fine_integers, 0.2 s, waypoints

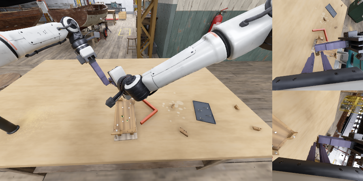R 560 107 951, 76 47 -45, 25 43 87, 14. L 548 138 950, -26 -43 -87, -77 -45 45, 27. Base. Camera 153 -3 1256, 73 -2 -68, -3 -100 0
56013,10666,95090,8549,20859,11192,1411,54799,13816,95042,23090,-12315,-322,2702,0,0,0

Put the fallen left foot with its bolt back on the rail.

56016,10664,95094,8548,20858,11193,900,54857,13822,95149,23087,-12317,-327,1041,-1,1,4
